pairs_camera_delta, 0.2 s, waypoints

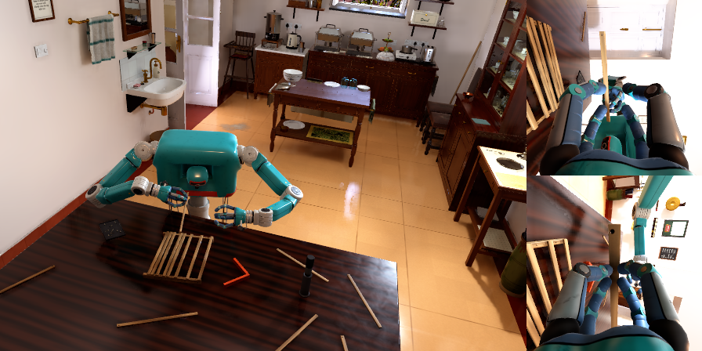R -376 116 1900, 91 32 25, 33 -21 -92, 14, tips 0 -13 121, 15 0 122, 0 15 122, -15 0 122. L -204 180 1769, -100 -4 -8, 9 -27 -96, 35, tips 0 24 123, 24 0 123, 0 -24 123, -24 0 123. Base. Camera 2069, 8 -87 -49

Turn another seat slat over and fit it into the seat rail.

R: position x=+18 y=-12 z=-4 rotation rx=+0.4 ry=+5.8 rz=-10.2 grip=-14 thumb thumb_x=+0 thumb_y=+11 thumb_z=-6 index index_x=-20 index_y=+0 index_z=-12 middle middle_x=+0 middle_y=-20 middle_z=-13 ring ring_x=+20 ring_y=+0 ring_z=-12 | L: position x=-27 y=-1 z=-4 rotation rx=+0.3 ry=+0.0 rz=+0.2 grip=+1 thumb thumb_x=+0 thumb_y=+0 thumb_z=+0 index index_x=+1 index_y=+0 index_z=+0 middle middle_x=+0 middle_y=+0 middle_z=+0 ring ring_x=+0 ring_y=+0 ring_z=+0 | base forward=+0 left=+0 turn_left=+0.0
